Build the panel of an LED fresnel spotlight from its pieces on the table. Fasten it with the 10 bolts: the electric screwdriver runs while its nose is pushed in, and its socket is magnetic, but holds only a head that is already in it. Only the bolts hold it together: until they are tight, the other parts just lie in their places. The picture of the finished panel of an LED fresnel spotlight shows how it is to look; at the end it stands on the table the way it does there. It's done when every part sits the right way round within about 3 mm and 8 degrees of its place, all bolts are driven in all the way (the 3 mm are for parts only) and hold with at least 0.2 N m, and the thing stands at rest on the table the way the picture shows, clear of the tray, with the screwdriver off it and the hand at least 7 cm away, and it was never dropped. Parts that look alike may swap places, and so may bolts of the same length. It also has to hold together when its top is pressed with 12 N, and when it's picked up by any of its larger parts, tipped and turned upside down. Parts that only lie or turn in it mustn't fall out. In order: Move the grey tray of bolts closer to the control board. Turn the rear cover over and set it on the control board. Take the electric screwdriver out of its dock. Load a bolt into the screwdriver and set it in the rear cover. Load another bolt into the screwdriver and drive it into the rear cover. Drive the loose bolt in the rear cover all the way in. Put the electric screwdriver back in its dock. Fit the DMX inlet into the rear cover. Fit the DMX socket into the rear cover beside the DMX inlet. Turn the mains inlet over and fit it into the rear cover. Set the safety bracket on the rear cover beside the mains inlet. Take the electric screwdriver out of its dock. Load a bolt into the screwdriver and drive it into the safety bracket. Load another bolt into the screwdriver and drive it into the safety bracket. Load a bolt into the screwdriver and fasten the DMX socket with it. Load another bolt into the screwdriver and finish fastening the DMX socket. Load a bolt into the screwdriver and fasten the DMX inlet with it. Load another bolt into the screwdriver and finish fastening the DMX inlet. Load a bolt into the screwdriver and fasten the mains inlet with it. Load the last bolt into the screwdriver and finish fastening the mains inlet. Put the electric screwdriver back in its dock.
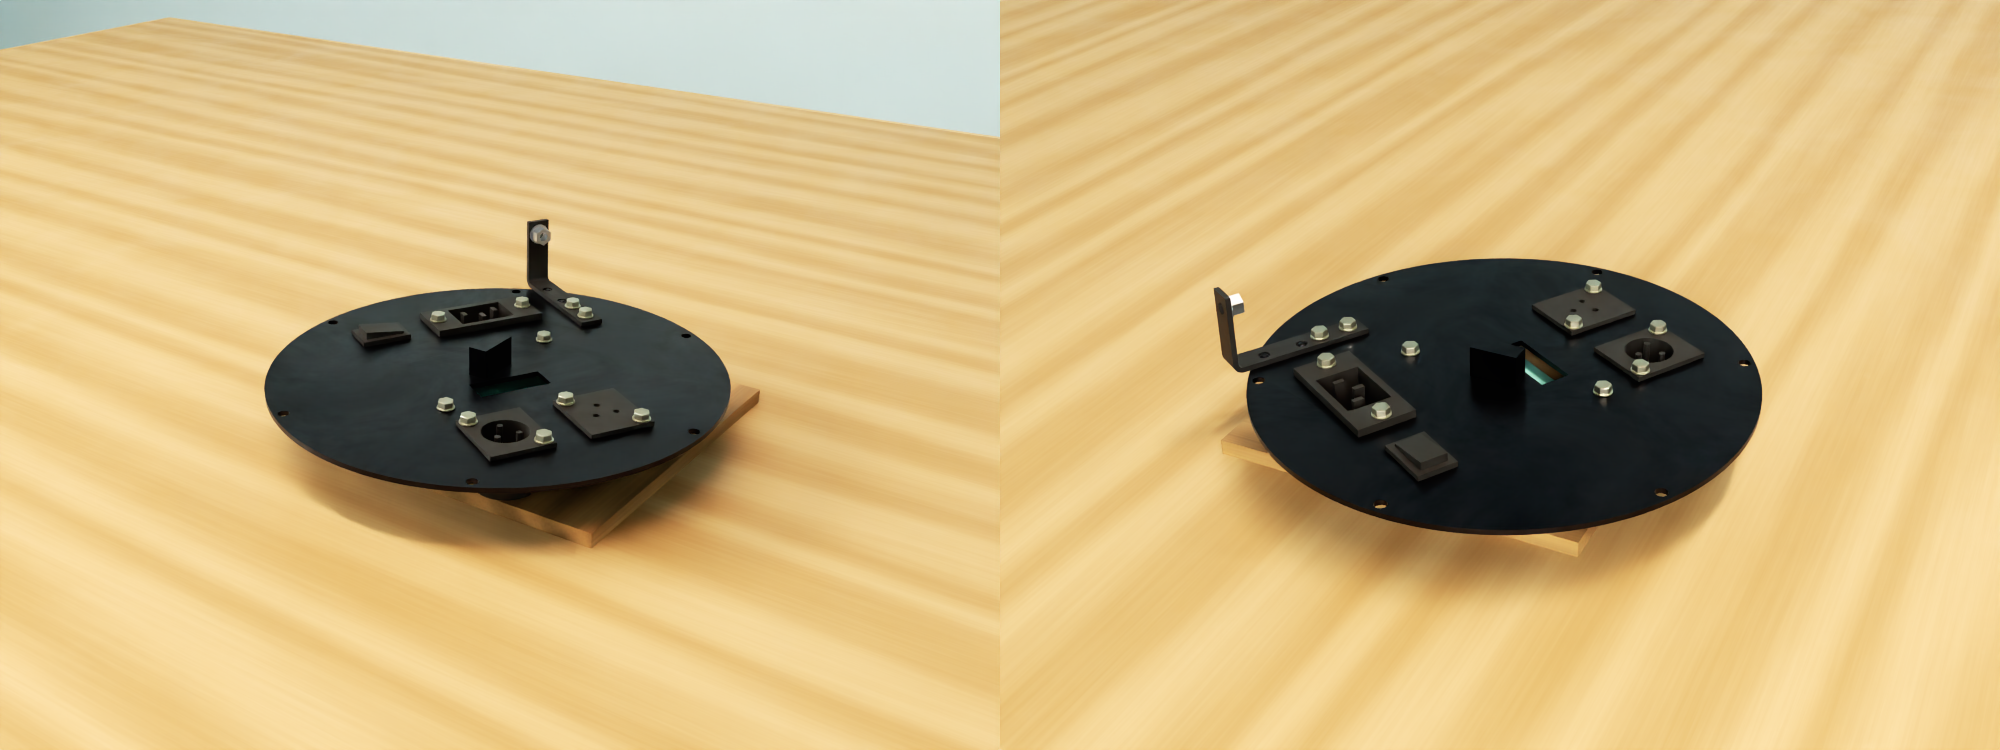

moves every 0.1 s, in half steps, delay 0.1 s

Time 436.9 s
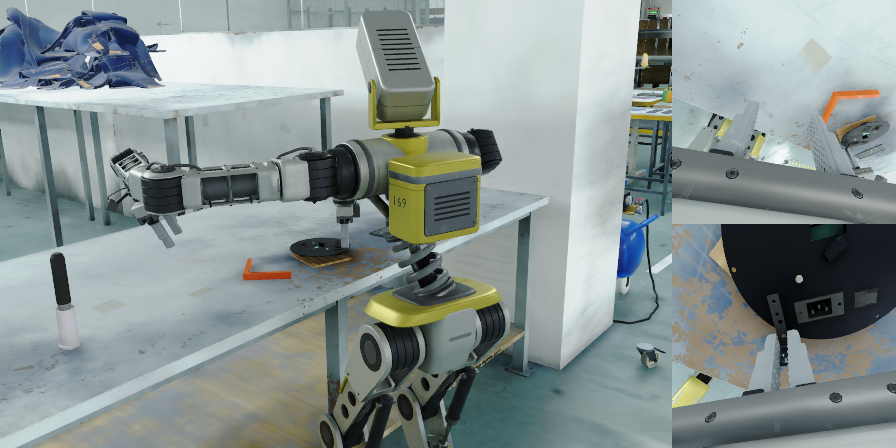C515 R504648727500600499499501600009e575601718 L396614643535592518507478597052e416568573

L428482427484482514500
L426480425486482514500
L427480423486480514500
L427478423486480514500
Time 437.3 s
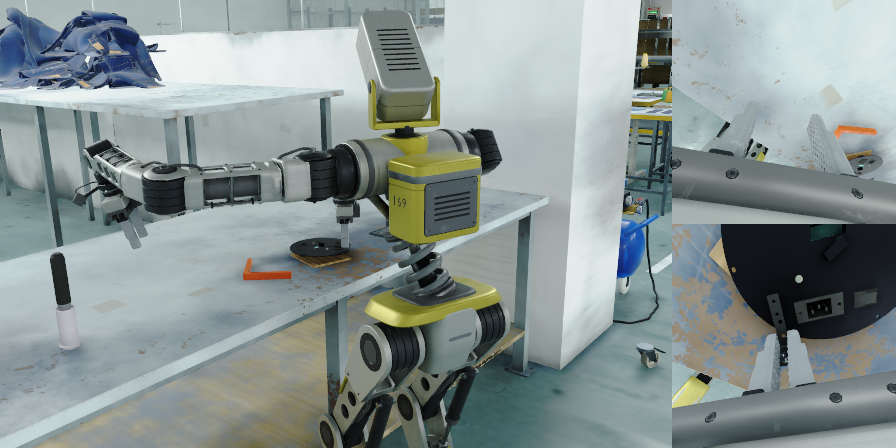C515 R504648727500600499499501600009e575601718 L382611629524596513496488599052e417567570

L424478425486482514500
L422478424488480517500
L422478426488480517500
L424478429490482517500
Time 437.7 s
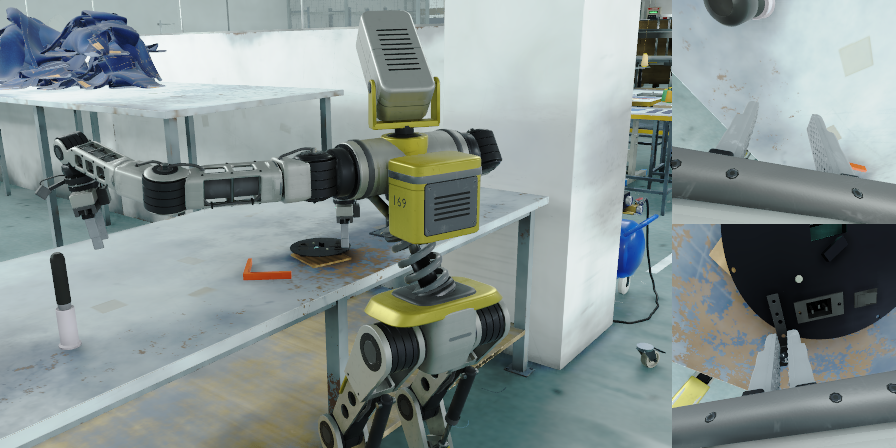C515 R504648727500600499499501600009e575601718 L366606612512599507482496598052e418567569

L431480437490484515500e494486517
Re498504498 L440482449492486513500
L456486465495490511500e494488519
L472492479497494508500
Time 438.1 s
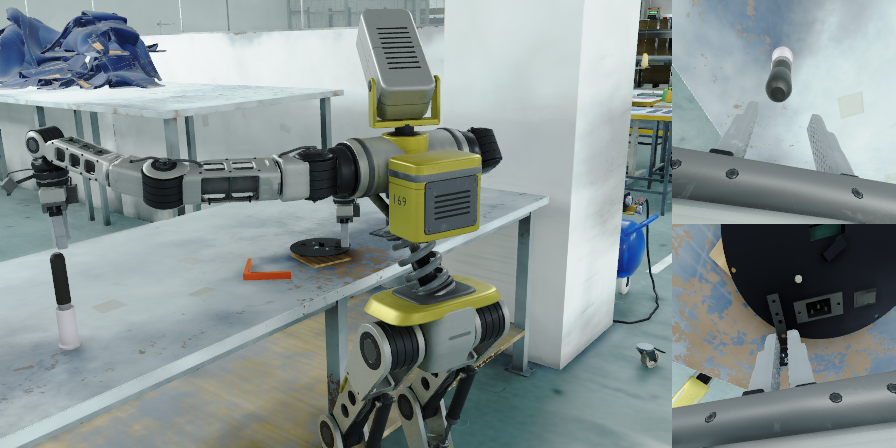C515 R504648727500600499499501600009e575601717 L352602598502600502470499595052e416565574

L487496490
L496500498498500502500
hold
hold
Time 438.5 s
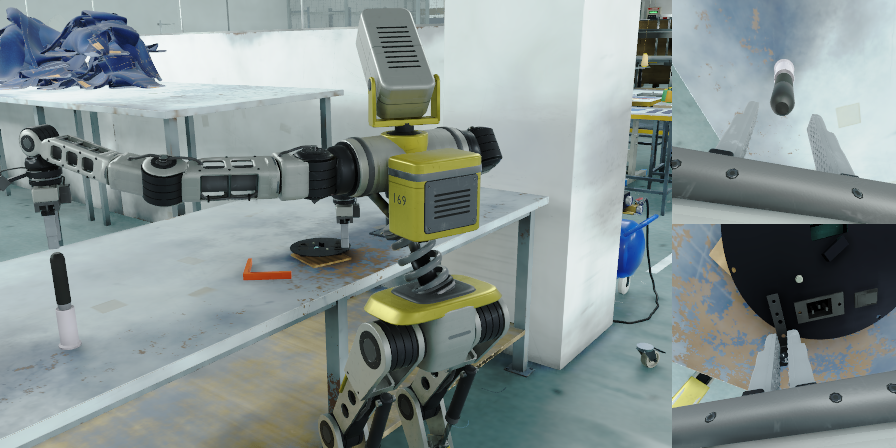C515 R504648727500600499499501600009e575601717 L350601597500600500469500595052e416563575

hold
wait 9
R500502500
R500506500
R500510500
